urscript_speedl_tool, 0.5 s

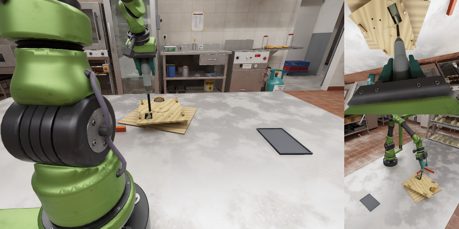R -98 109 631, 5 89 46, -100 2 8, 40. Camera 314, -1 43 90, 100 1 0

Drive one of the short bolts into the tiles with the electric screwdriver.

speedl(in_tool([-0.001, 0.001, -0.005, 0.00, 0.00, 0.00]), a=5)
rq_move(200)
